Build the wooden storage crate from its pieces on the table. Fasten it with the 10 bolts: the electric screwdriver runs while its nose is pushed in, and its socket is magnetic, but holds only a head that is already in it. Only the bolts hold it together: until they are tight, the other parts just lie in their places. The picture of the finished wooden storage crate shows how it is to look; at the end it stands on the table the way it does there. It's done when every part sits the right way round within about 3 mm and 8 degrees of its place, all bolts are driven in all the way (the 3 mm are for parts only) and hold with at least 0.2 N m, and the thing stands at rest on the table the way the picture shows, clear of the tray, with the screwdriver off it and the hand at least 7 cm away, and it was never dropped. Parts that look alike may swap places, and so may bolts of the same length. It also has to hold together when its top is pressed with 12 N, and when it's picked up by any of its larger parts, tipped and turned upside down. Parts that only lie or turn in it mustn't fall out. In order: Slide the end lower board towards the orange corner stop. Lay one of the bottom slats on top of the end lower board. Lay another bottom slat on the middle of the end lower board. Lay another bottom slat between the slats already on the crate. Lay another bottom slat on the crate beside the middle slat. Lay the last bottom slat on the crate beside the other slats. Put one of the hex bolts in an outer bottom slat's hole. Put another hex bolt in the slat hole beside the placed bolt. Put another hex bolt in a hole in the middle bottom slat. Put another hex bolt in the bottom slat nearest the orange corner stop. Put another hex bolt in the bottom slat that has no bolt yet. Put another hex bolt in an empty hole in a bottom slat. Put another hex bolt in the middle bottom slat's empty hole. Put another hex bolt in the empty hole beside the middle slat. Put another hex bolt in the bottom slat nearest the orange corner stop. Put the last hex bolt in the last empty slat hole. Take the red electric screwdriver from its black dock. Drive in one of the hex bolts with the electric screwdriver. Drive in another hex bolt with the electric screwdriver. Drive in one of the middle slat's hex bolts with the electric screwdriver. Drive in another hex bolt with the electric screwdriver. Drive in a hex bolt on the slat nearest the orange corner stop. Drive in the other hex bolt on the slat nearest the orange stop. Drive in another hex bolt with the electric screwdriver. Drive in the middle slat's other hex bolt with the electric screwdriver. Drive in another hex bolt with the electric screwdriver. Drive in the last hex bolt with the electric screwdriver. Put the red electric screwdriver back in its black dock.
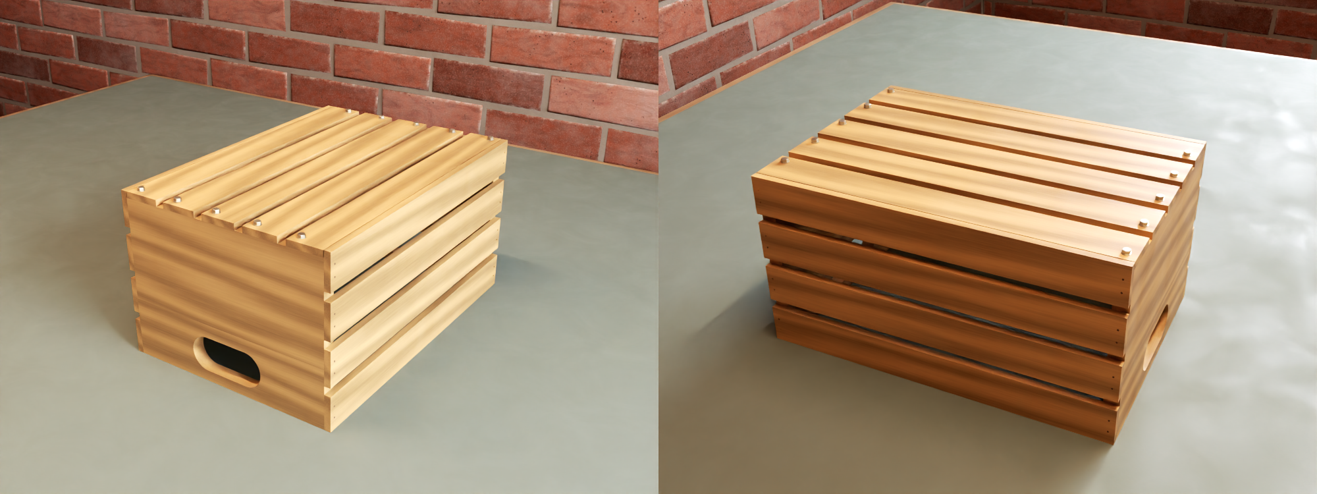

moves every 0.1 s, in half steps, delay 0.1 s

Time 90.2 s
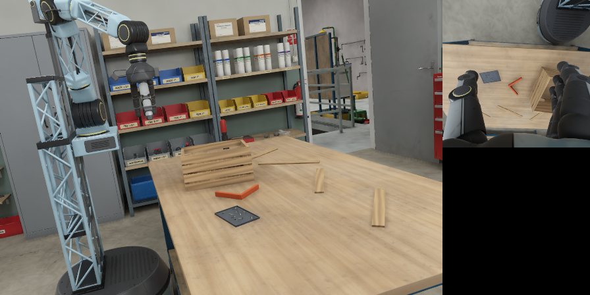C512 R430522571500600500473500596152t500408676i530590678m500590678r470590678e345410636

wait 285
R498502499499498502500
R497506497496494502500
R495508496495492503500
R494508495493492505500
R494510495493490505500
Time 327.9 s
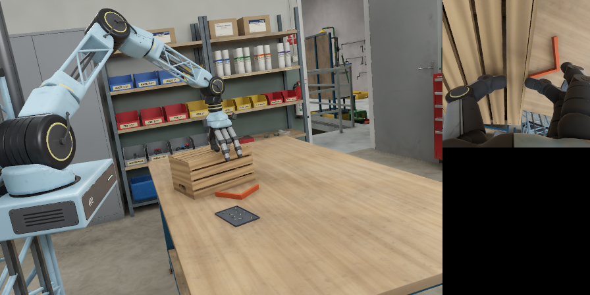C512 R490578621500600500552500415033t500470659i530596675m500526661r470596676e412451557

R518462510496500507500i500517491r500516491
R534470518491500514500t500501499i500520488m500501499r500517490
R546484526487500518500i500516489m500500499r500516490
R551496530488500521500i500513490r500514490
R549502528489500522500i500509493r500511492
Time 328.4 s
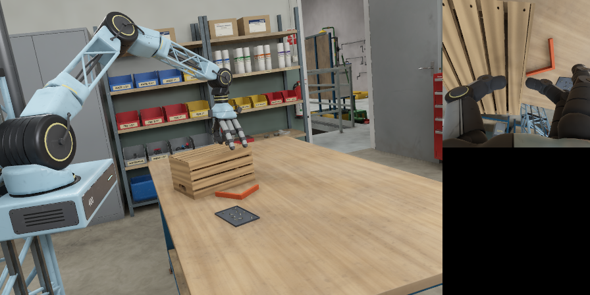C512 R497570625490599493552499415035t500470658i530616663m500528660r470615665e425461560

R545504524492500519500r500507494
R537502521491500516500i500503497
R533502520493500515500r500503497
R533504517493500515500i500501499
R528502513495500512500
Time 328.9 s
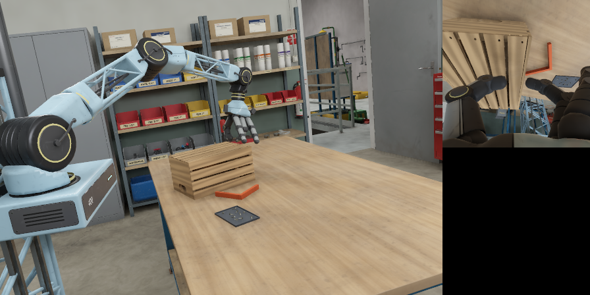C512 R507570631476596484552499415034t500470658i530624657m500528660r470621660e446485562

R519502508497500510500
R516502509496502507500
R515504507496500507500
R510504503498500506500
hold
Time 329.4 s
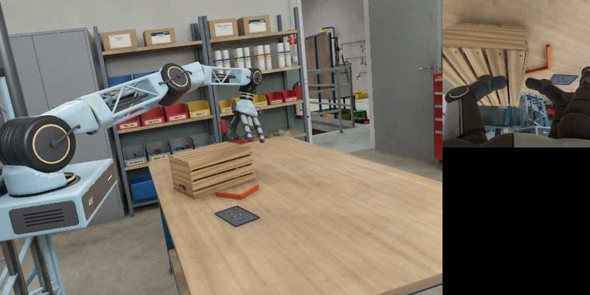C512 R512571634469593480552499415034t500470658i530625657m500528660r470622659e460509558

R500500497500500503500
hold
hold
hold
hold
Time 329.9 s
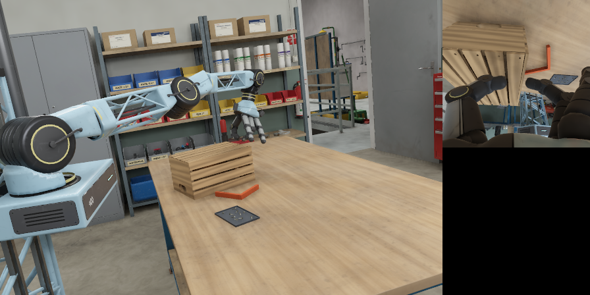C512 R512571634468593480552500415034t500470658i530625657m500528660r470622659e462513557

hold
hold
hold
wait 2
R500504500e505514497
R500508500
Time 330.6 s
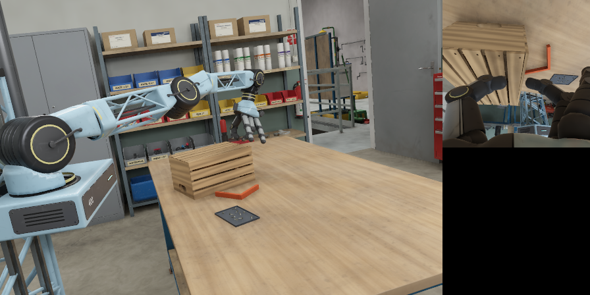C512 R512571634468593480552500414034t500470658i530625657m500528660r470622659e463514557

R500510500
hold
hold
R501500498
hold
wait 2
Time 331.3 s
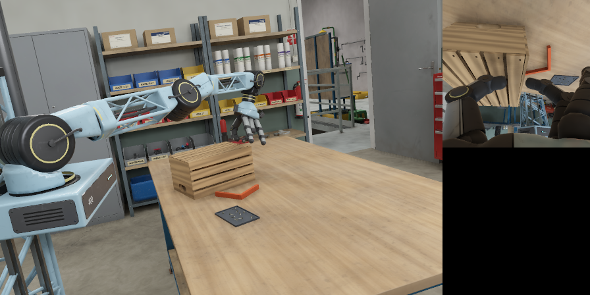C512 R512573634468593480552500415034t500470658i530625657m500528660r470622660e463515557

hold
Rr500503497
Rt500504500m500496500
Rt500505500m500495500
Rr500503497
Rt500504500m500495500
Rm500495500
Rt500503500m500495500
Rt500503500m500495500
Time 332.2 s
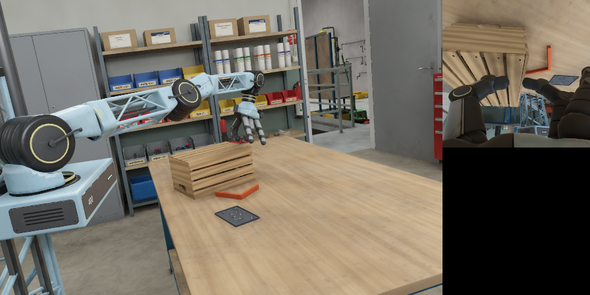C512 R512573634468593480552500415021t500475658i530625657m500520660r470621660e463515557

Rt500504500m500495500
Rt500504500m500495500
Rt500504500m500495500
Rt500504500m500495500
Rt500504499m500495500
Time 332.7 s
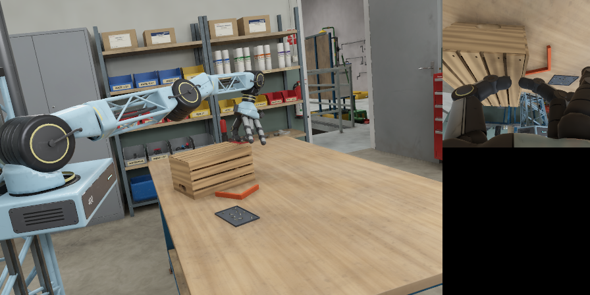C512 R512573634468593480552500415010t500480658i530625657m500513660r470621660e463515557

Rt500505499m500495500
Rt500505499m500496500
Rt500504500m500497500
Rt500504500
Rt500504500
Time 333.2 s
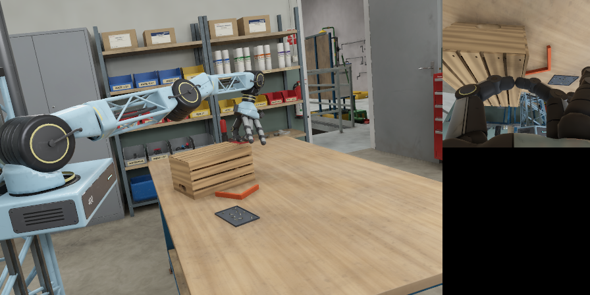C512 R512573634468593480552500415000t500486658i530625657m500507660r470621660e463515557

Rt500505500
Rt500501499m500497499
Rt500502498i500495505m500494497r500501499
Rt500502498i500493506r500496503
Ri500493506r500494505
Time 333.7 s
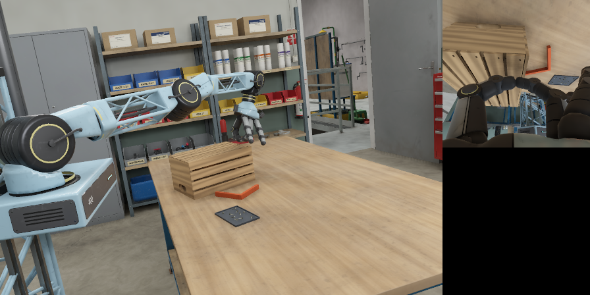C512 R512573634468593480552500415000t500488658i530622660m500507660r470619662e463515557

Ri500492506m500495497r500495504
Ri500492506r500497502
Ri500492506
Ri500494504
Rt500497499i500501499m500502499r500503497
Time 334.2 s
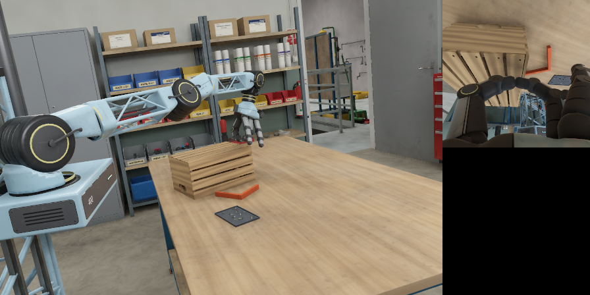C512 R512573634468593480552500415000t500488658i530610668m500507660r470612667e463515557

Rt500489501i500510492m500513500r500509493
Rt500485500i500514489m500519500r500512490
Rt500486501i500512490m500517501r500510492
Rm500510500
Rt500496500
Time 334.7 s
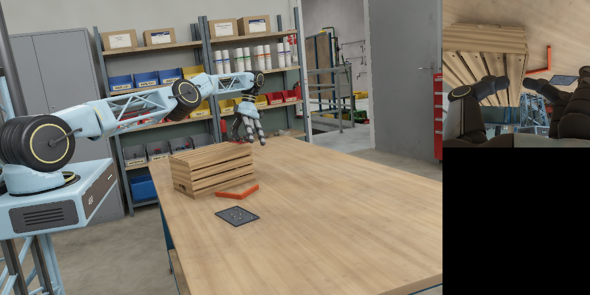C512 R512573634468593480552500415029t500473658i530624657m500525660r470624657e463515557

Rt500498500
hold
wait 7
R498492499
R498478499
R498464499
